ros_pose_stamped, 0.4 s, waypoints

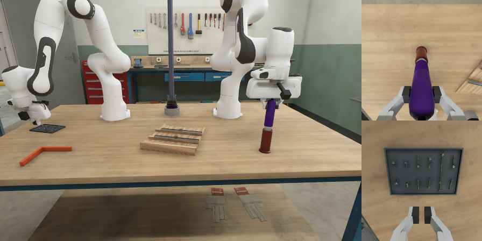R 295 -697 817, -20 7 -98, 29 96 1, 8. L 549 395 960, 0 0 -100, 0 -100 0, 34. Camera 1343 6 1186, -94 4 -33, 4 100 0
right_pose: {position: {x: 0.2952, y: -0.6966, z: 0.8172}, orientation: {x: -0.144, y: -0.984, z: -0.018, w: 0.105}}
right_gripper: {position: 0.0081}
left_pose: {position: {x: 0.5488, y: 0.3955, z: 0.9596}, orientation: {x: 1.000, y: 0.000, z: -0.001, w: 0.002}}
left_gripper: {position: 0.0338}

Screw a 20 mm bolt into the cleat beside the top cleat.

right_pose: {position: {x: 0.2662, y: -0.6956, z: 0.7960}, orientation: {x: -0.145, y: -0.989, z: 0.001, w: -0.008}}
right_gripper: {position: 0.0090}
left_pose: {position: {x: 0.5488, y: 0.3955, z: 0.9596}, orientation: {x: 1.000, y: 0.000, z: 0.000, w: 0.003}}
left_gripper: {position: 0.0001}
